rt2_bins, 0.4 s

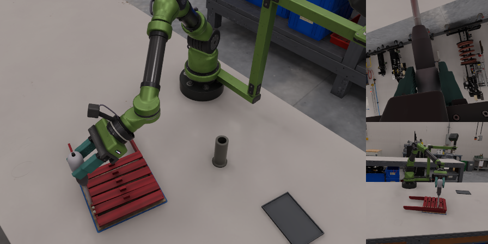R 596 183 217, 84 -21 -49, 25 97 1, 38. Camera 744 731 910, -45 -51 -73, -75 67 0

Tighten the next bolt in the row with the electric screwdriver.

0 129 129 124 128 128 128 252
